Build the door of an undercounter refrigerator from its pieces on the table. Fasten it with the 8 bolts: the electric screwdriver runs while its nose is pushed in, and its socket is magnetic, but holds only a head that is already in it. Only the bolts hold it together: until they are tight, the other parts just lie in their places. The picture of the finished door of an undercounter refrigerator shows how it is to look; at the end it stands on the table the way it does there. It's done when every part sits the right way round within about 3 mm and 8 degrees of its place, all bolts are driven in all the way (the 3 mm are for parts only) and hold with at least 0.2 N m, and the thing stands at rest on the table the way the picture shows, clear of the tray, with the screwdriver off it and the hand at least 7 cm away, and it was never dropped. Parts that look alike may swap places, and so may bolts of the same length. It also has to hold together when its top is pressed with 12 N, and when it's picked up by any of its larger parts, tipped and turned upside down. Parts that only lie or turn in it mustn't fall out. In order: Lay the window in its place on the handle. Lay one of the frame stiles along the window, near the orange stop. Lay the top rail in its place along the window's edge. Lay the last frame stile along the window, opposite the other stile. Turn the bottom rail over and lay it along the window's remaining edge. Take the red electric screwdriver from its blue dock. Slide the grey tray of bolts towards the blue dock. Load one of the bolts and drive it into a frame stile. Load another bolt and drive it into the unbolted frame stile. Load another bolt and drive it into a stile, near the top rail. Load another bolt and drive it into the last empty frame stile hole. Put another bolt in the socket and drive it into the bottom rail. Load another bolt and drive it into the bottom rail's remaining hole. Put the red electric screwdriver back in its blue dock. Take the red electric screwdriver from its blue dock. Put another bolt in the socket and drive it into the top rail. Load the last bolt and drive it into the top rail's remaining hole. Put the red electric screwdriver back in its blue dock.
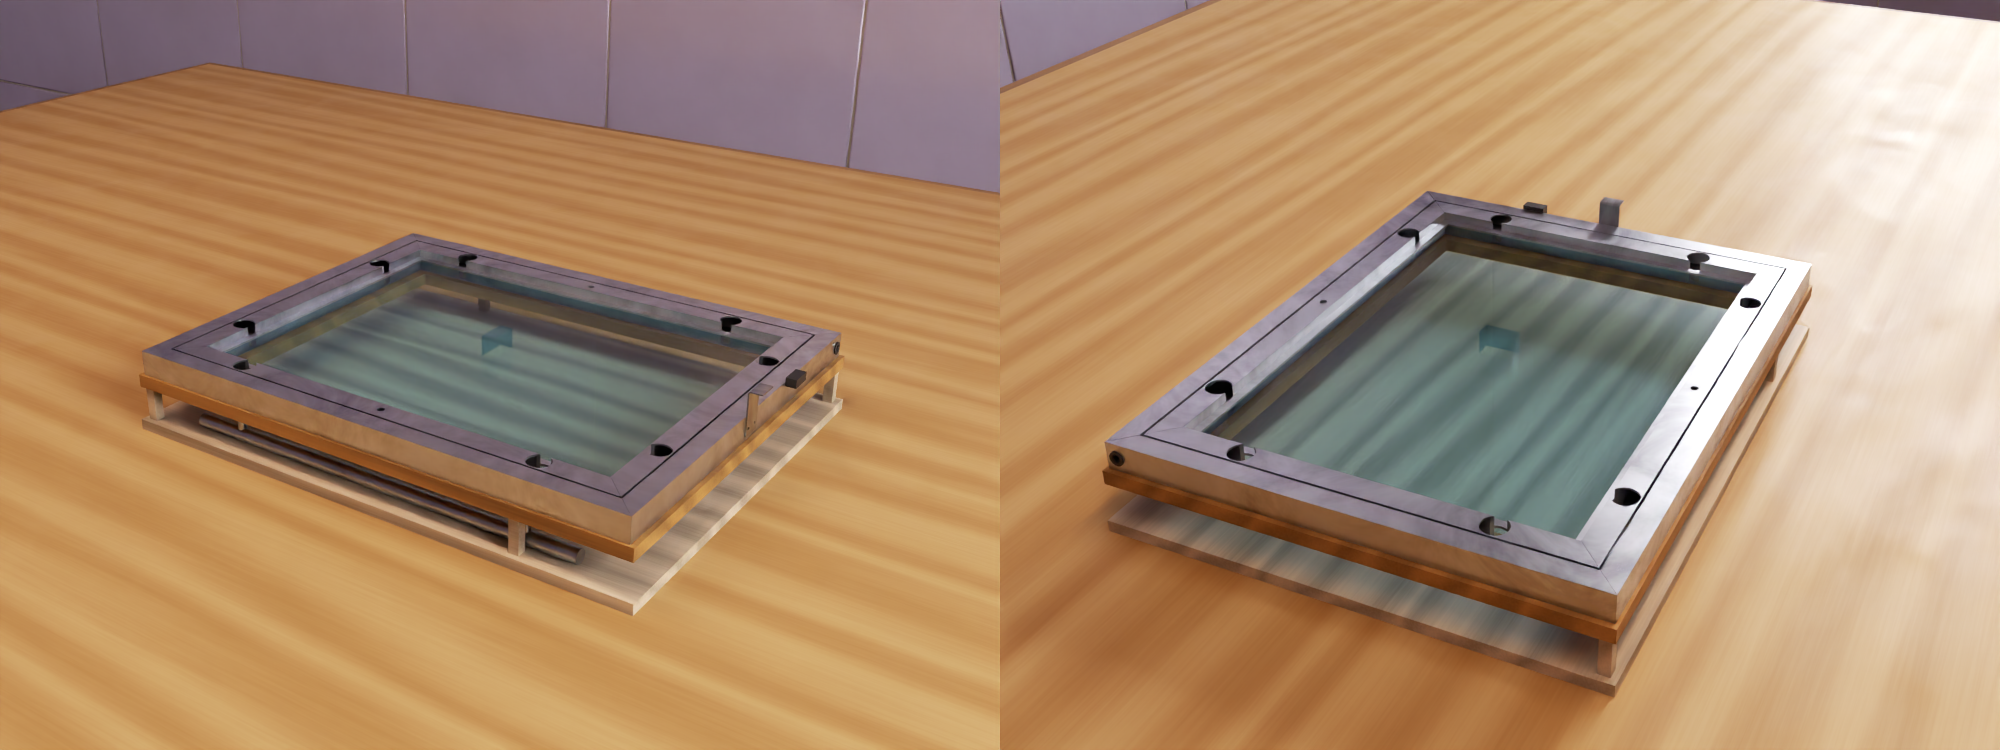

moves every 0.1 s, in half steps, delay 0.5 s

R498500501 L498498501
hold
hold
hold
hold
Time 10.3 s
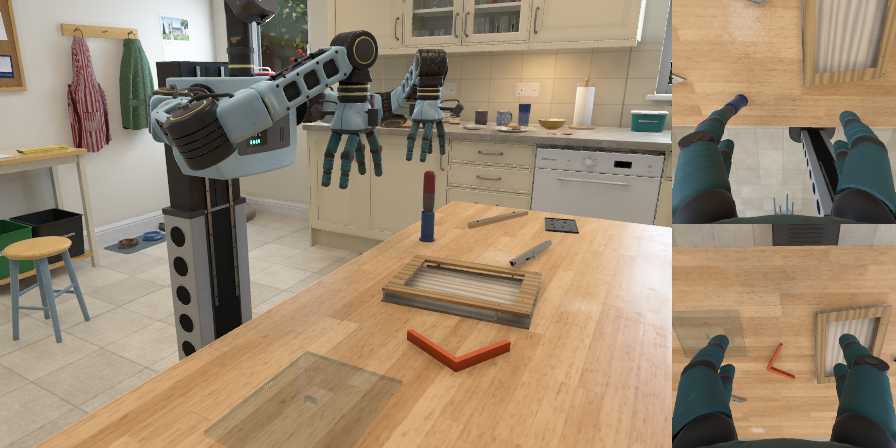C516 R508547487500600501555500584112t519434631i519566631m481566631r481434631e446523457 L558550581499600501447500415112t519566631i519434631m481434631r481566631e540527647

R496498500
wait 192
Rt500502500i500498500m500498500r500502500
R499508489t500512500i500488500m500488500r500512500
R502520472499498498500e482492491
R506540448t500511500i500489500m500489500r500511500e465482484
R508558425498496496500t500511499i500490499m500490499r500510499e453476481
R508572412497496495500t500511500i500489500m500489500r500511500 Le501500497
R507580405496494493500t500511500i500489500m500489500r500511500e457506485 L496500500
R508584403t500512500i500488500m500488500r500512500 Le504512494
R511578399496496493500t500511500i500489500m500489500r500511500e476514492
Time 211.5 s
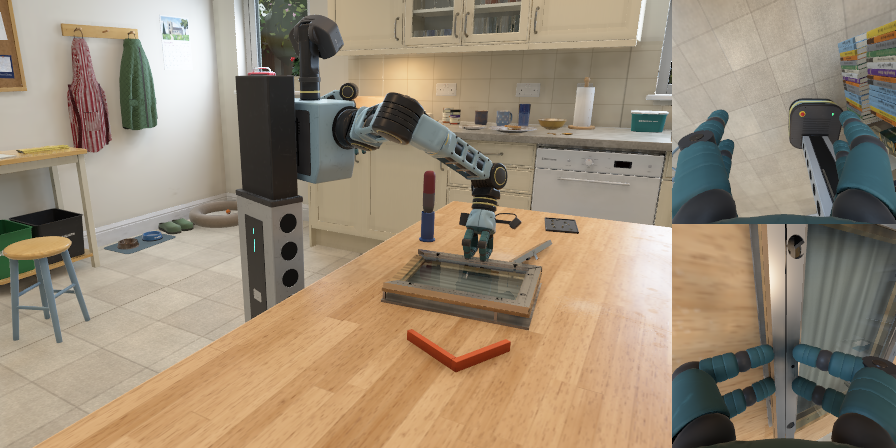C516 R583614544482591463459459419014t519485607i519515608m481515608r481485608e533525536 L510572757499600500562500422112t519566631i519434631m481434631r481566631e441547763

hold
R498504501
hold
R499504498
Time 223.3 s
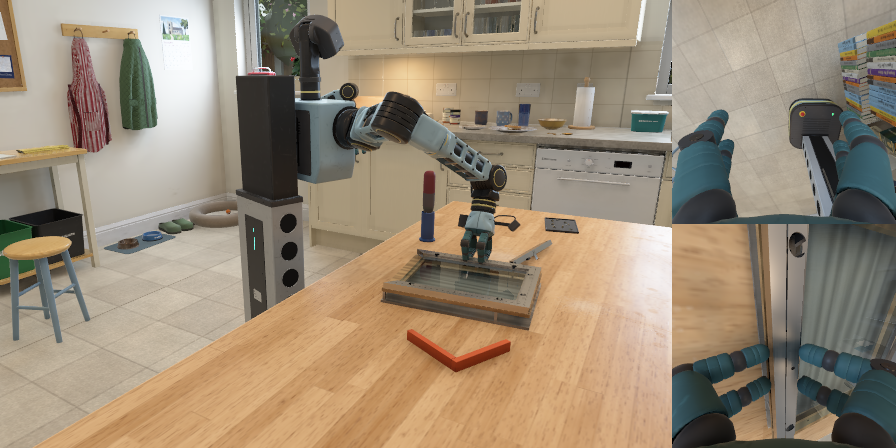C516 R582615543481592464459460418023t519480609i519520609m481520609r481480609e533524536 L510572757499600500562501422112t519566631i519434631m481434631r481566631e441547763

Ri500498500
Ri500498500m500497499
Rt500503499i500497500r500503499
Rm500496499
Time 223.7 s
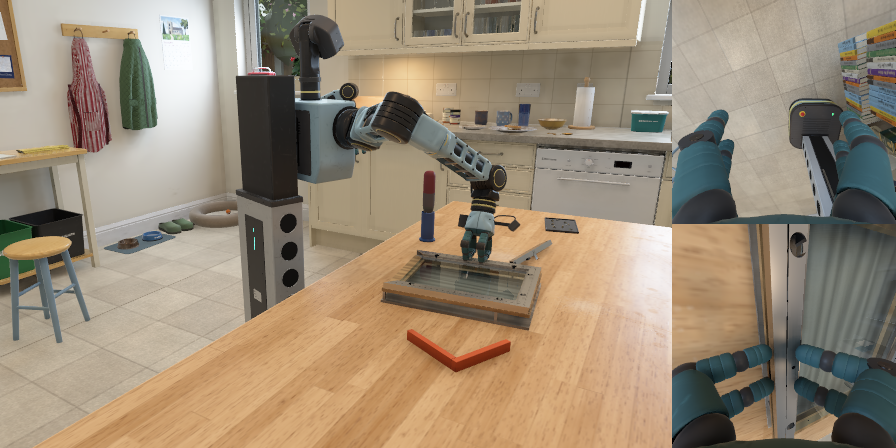C516 R582615543481591464459460418018t519483608i519517607m481517607r481483608e533524536 L510572757499600500562501422112t519566631i519434631m481434631r481566631e441547763

Rt500504498i500496499r500504498
Rt500505498i500495498m500495498r500505498
Rt500505497i500494497m500494497r500505497
Rm500493496r500506497
Rt500506497i500493497
Ri500492496m500492495r500507496
Rt500507496m500491495r500508495
Ri500491495
hold
hold
hold
hold
hold
hold
hold
Rm500491494
hold
Rr500508496
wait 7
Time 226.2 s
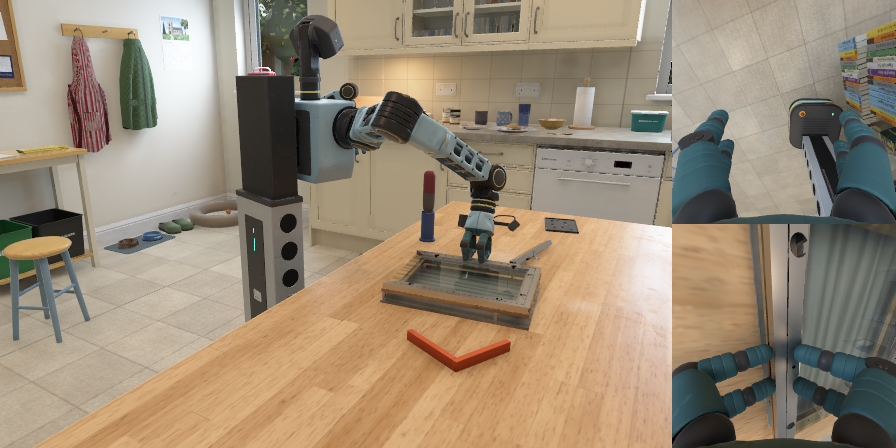C516 R582615543481592464459460418017t519483608i519516607m481516608r481485608e533524536 L510572757499600500562500422112t519566631i519434631m481434631r481566631e441547763

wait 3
Rm500490494
hold
Ri500491494
hold
R500502500
R500500500
R502496504
R503492505
R503484505t500504498
R503476505i500491494
R504468503e488502497
R507468496
R516472488m500491493
R527480478
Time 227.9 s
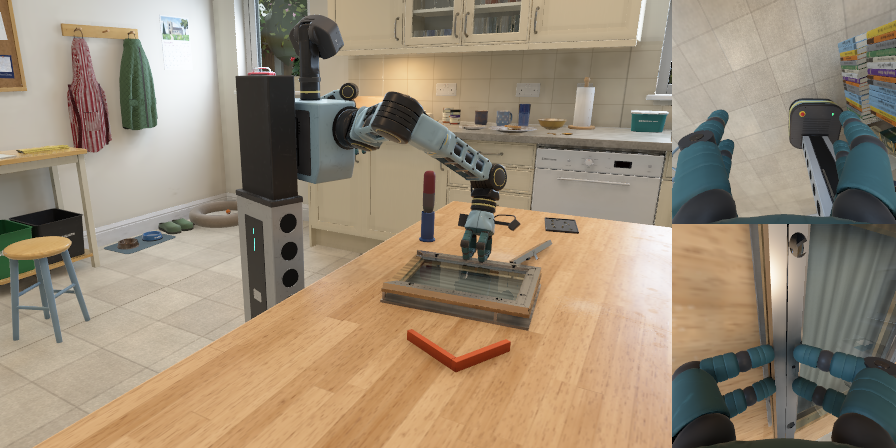C516 R582614543481591464459460418014t519485607i519516607m481516608r481485608e533524536 L510572757499600500562501422112t519566631i519434631m481434631r481566631e441547763

R532484473499502503500
R532486473
R522490481
R514492487r500508494
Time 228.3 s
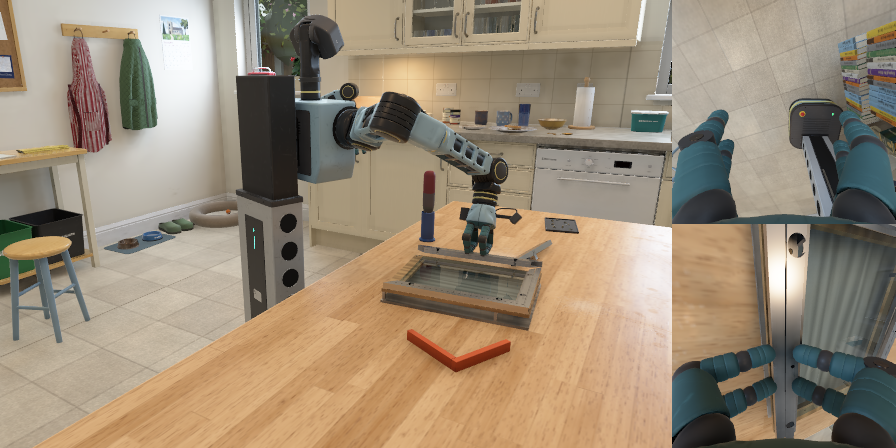C516 R584610544481592464459460418014t519485607i519516607m481515608r481485608e531524536 L510572757499600500562501422112t519566631i519434631m481434631r481566631e441547763

hold
Rt500503499
hold
hold
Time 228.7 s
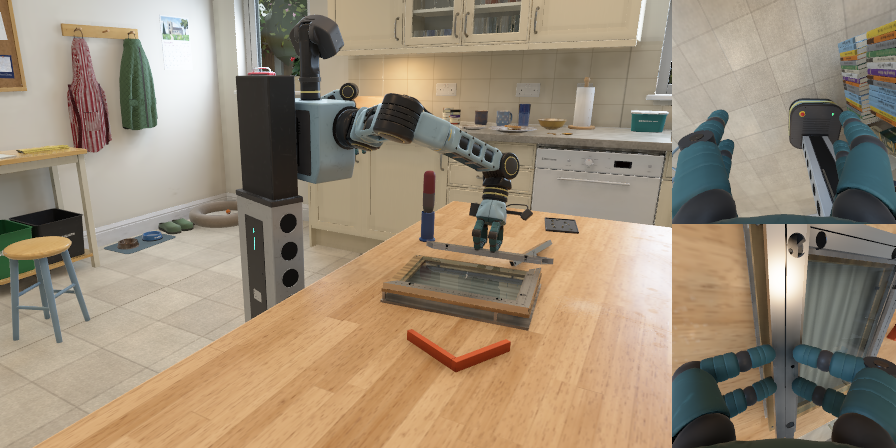C516 R589607540480591465459459418014t519485607i519516607m481515608r481485608e534525536 L510572757499600500562501422112t519566631i519434631m481434631r481566631e441547763

hold
hold
hold
hold
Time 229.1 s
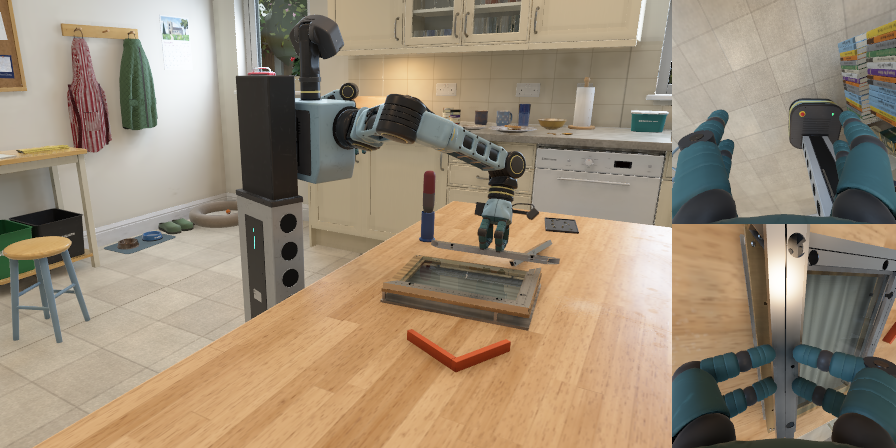C516 R591606538479591465459459419014t519485607i519516607m481515608r481485608e535525536 L510572757499600500562501422112t519566631i519434631m481434631r481566631e441547763

hold
hold
hold
hold
hold
hold
hold
hold
hold
hold
Rt500503499
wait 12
R495500503502500499500r500509493
R489502505504500498500
R480504514507500496500
R471508523511500495500
R465510528513500494500
R463514529513500491500e462500494
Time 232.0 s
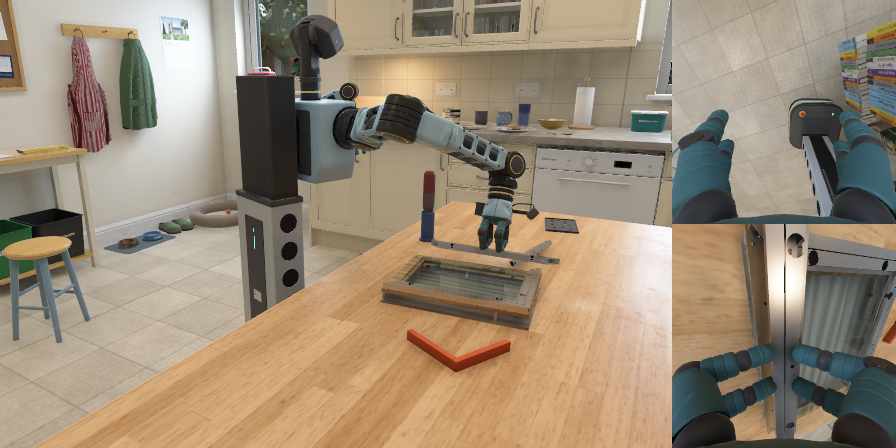C516 R591606538480591464459459419014t519485608i519515607m481515607r481485608e535525536 L510572757499600500562501422112t519566631i519434631m481434631r481566631e441547763

R472520520
R481524511507500496500
R490524503t500503499
R496518500
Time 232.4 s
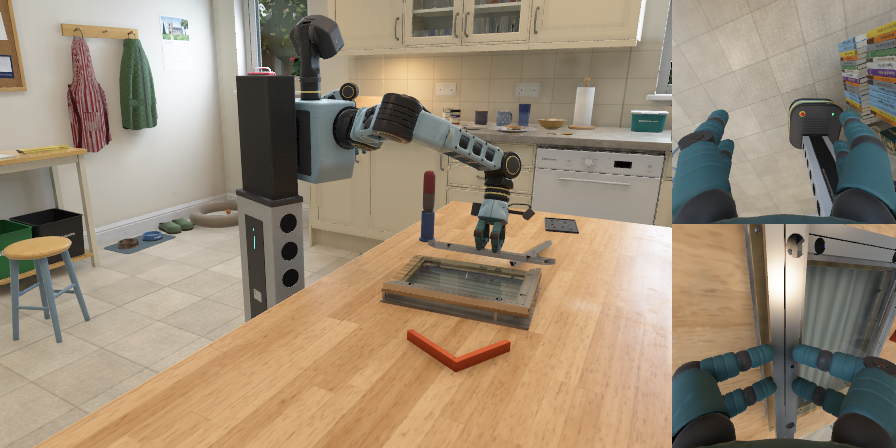C516 R588607541481593467458463417014t519485608i519515607m481515607r481485608e532524536 L510572757499600500562501422112t519566631i519434631m481434631r481566631e441547763

hold
hold
hold
hold
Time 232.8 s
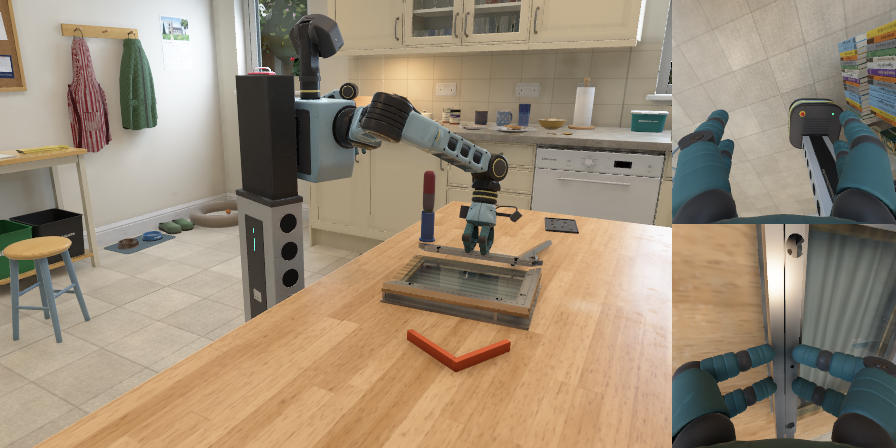C516 R583610544485595473457469415014t519485608i519515607m481515607r481485608e527524535 L510572757499600500562501422112t519566631i519434631m481434631r481566631e441547763

hold
hold
hold
hold
hold
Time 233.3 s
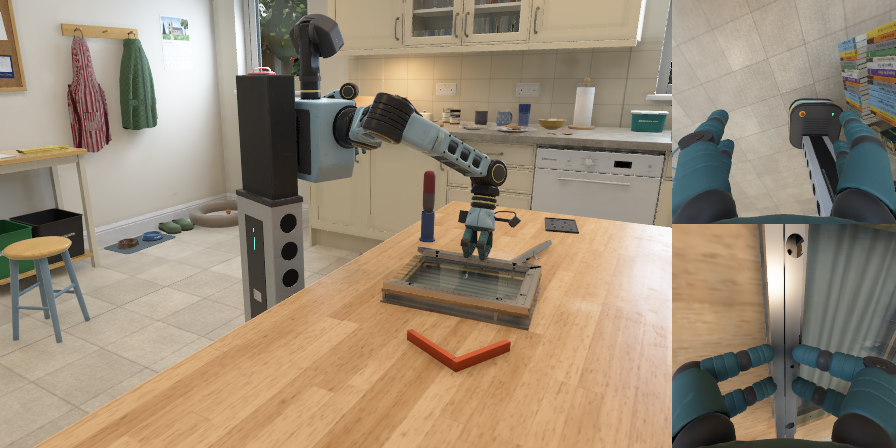C516 R583613545485595474457470415014t519485608i519515607m481515607r481485608e528524535 L510572757499600500562501422112t519566631i519434631m481434631r481566631e441547763

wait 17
Rt500502500
hold
hold
Rt500503499
hold
R497500499501500497500
R498502496502500495500
hold
R496504495
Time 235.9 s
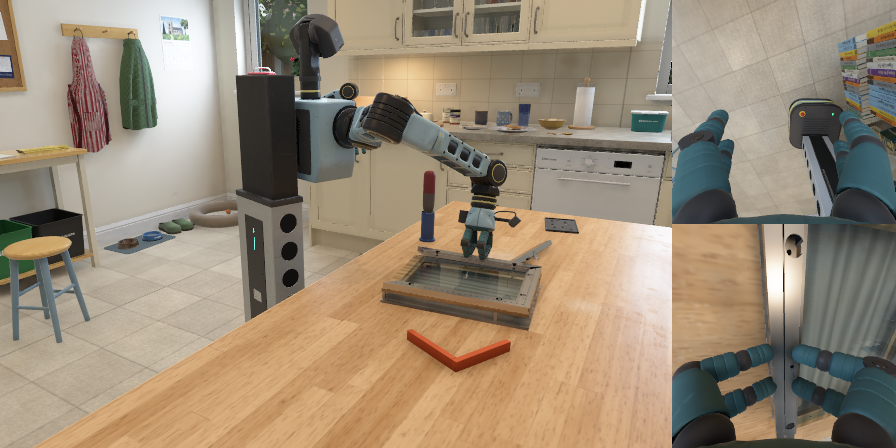C516 R583613545485595474457470415014t519485609i519515607m481515607r481485608e528524535 L510572757499600500562501422112t519566631i519434631m481434631r481566631e441547763

R496504497
R498504496
R498502496
R498502496
Rr500509493
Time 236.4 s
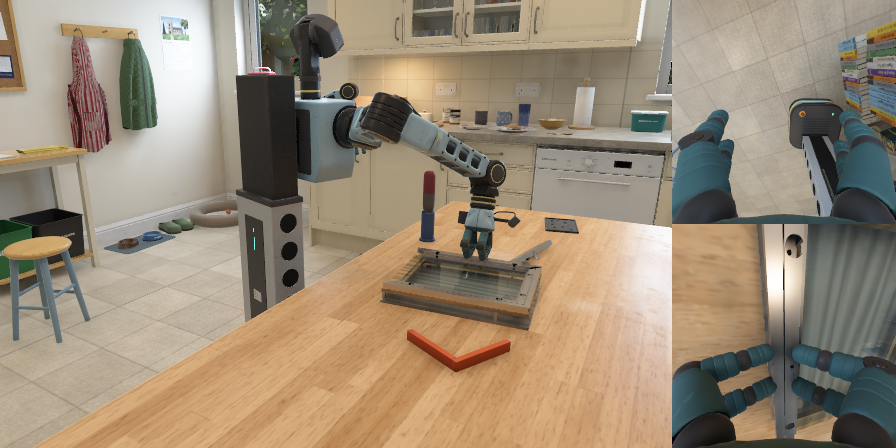C516 R583613544486596474457471415014t519485609i519515607m481515607r481485608e527524535 L510572757499600500562501422112t519566631i519434631m481434631r481566631e441547763

R498504496
hold
R496504495
Rm500491494
hold
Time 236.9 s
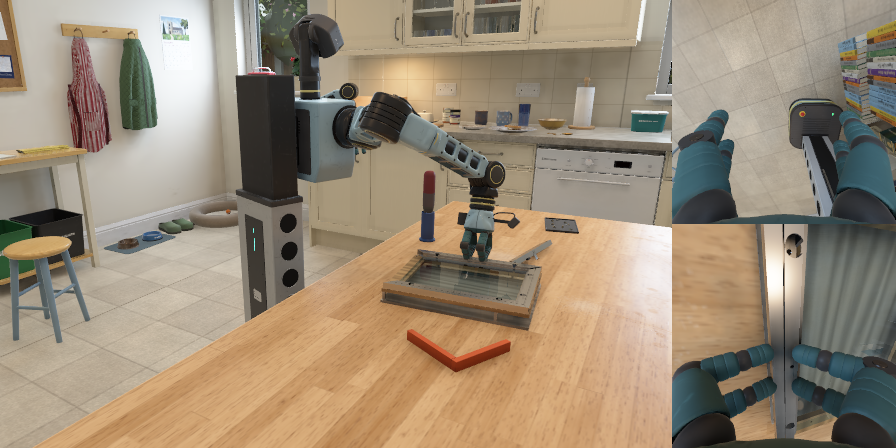C516 R583614544487596474457471415014t519485609i519515607m481515607r481485608e527524535 L510572757499600500562500422112t519566631i519434631m481434631r481566631e441547763

R495504498
R497506499i500491493
hold
R498506501
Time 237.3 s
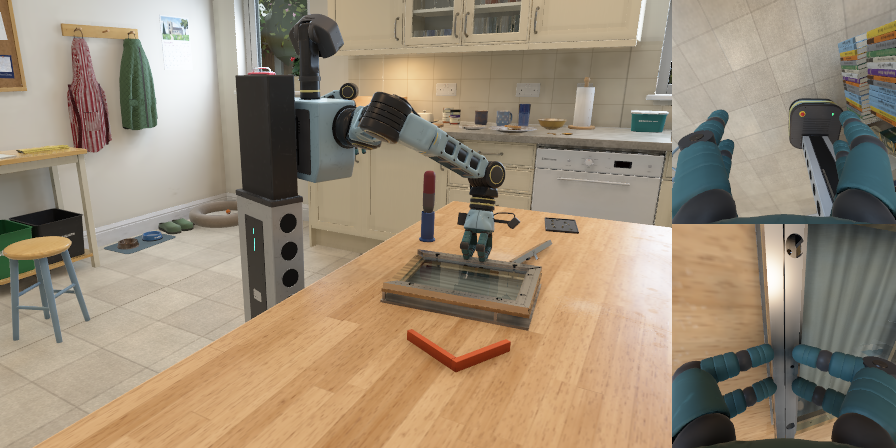C516 R583614544487596474457471415014t519485609i519515607m481515607r481485607e527524535 L510572757499600500562500422112t519566631i519434631m481434631r481566631e441547763

hold
R499504498
hold
hold
Rr500508495
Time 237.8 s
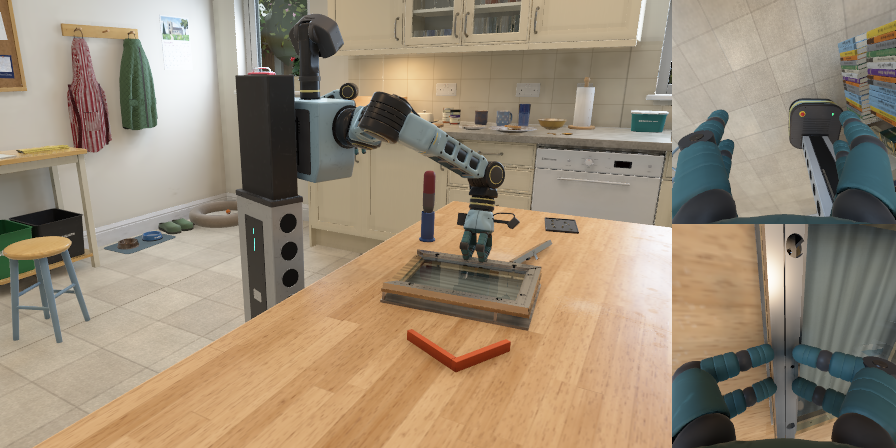C516 R583614544487596474457471415014t519485608i519515607m481515607r481485607e526524535 L510572757499600500562500422112t519566631i519434631m481434631r481566631e441547763

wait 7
Rm500491493
hold
hold
hold
hold
hold
hold
Ri500491492
Rr500507496
hold
hold
hold
hold
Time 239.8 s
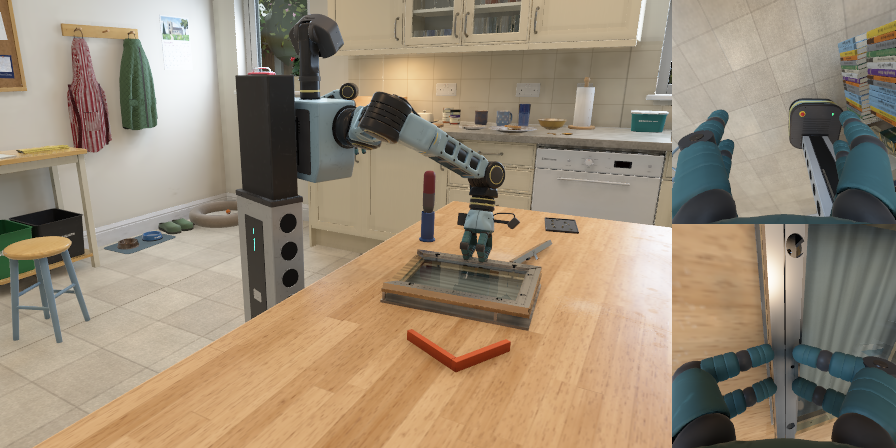C516 R583614544487596474456471415014t519485608i519515607m481515607r481485607e527524535 L510572757499600500562500422112t519566631i519434631m481434631r481566631e441547763

Rt500503499
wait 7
R497502499496500502500
R497500499495500503500
R498498501495500503500
hold
R499498503m500491494
hold
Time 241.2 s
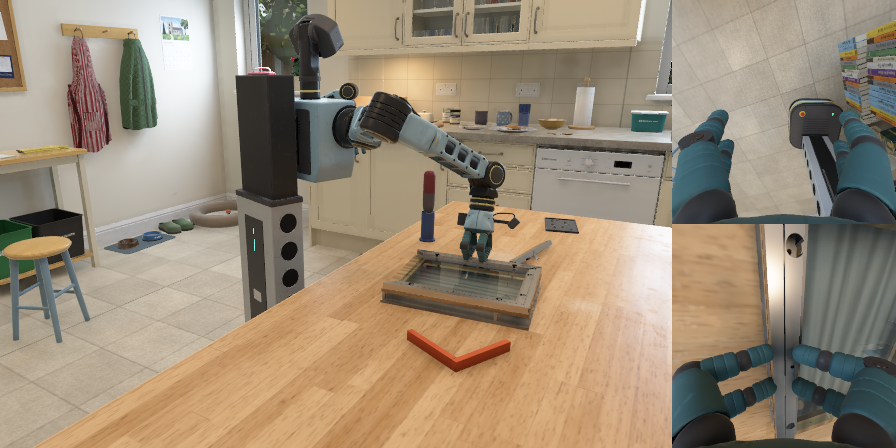C516 R583614544487596475457471415014t519485609i519515607m481515607r481485607e527524535 L510572757499600500562500422112t519566631i519434631m481434631r481566631e441547763

R498500501i500491493
R497502499t500504498
R499502498
R498504496
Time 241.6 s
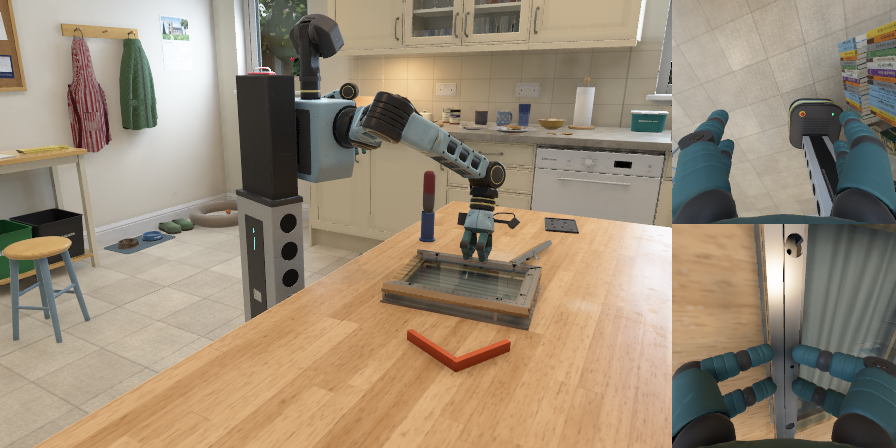C516 R583614544486595472457469415014t519485609i519515607m481515607r481485607e528524535 L510572757499600500562501422112t519566631i519434631m481434631r481566631e441547763

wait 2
R497504495
hold
R496506495
Re497508499
